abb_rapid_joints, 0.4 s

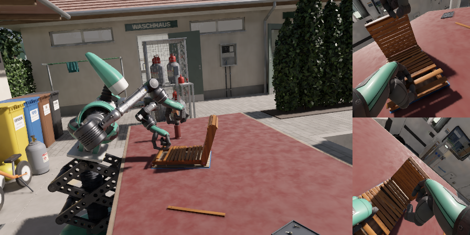R joints 107 90 -57 123 86 -84 34, 488 -345 193, 0 0 -100, 100 -1 0, 13, tips 17 28 106, 17 67 108, 6 43 74, -10 40 66, -21 39 59. L joints 111 -7 -90 100 51 -73 100, 406 -273 47, -9 -31 -95, -95 32 -2, 2, tips 18 -33 107, 19 -56 109, 7 -44 66, -10 -41 59, -21 -41 54. Torso joints 93. Base. Camera 353 -1434 481, 12 97 -22, 99 -14 -9
T_ROB_R: MoveAbsJ [107.2,90.4,-56.9,123.3,86.4,-84.2,33.7], vmax, fine, tool0;
T_ROB_R: g_MoveTo 12.7;
T_ROB_R: Set_thumb [17.1,27.5,106.5];
T_ROB_R: Set_index [17.2,67.2,107.9];
T_ROB_R: Set_middle [6.0,43.3,73.9];
T_ROB_R: Set_ring [-9.8,40.3,65.8];
T_ROB_R: Set_little [-21.0,39.0,59.2];
T_ROB_L: MoveAbsJ [110.5,-7.0,-90.4,99.6,51.3,-73.4,100.0], vmax, fine, tool0;
T_ROB_L: g_MoveTo 1.8;
T_ROB_L: Set_thumb [18.2,-33.2,107.1];
T_ROB_L: Set_index [18.8,-56.2,108.6];
T_ROB_L: Set_middle [6.7,-43.7,66.3];
T_ROB_L: Set_ring [-9.7,-41.2,59.5];
T_ROB_L: Set_little [-21.4,-40.5,53.8];
Set_torso [93.5];
Set_base [0.0,0.0,0.0];

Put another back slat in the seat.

T_ROB_R: g_MoveTo 13.0;
T_ROB_R: Set_index [17.0,67.0,107.8];
T_ROB_R: Set_middle [5.8,43.7,73.8];
T_ROB_R: Set_ring [-9.9,39.8,65.1];
T_ROB_R: Set_little [-20.7,39.0,59.2];
T_ROB_L: MoveAbsJ [109.8,-7.7,-91.4,99.1,50.1,-74.0,101.3], vmax, fine, tool0;
T_ROB_L: g_MoveTo 0.1;
T_ROB_L: Set_thumb [17.8,-37.7,104.7];
T_ROB_L: Set_index [19.6,-51.4,106.4];
T_ROB_L: Set_ring [-9.7,-41.3,59.3];
T_ROB_L: Set_little [-20.9,-40.3,54.2];
Set_base [-0.1,0.0,0.0];
